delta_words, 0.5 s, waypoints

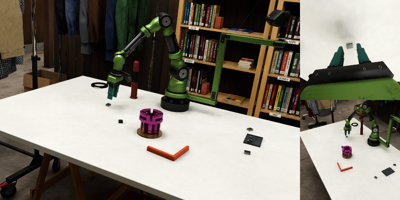R -158 568 1689, -12 99 5, -39 0 -92, 41. Camera 633, 3 32 95, 100 -9 0

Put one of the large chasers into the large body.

R left 1 down 15 away 2 cw 2
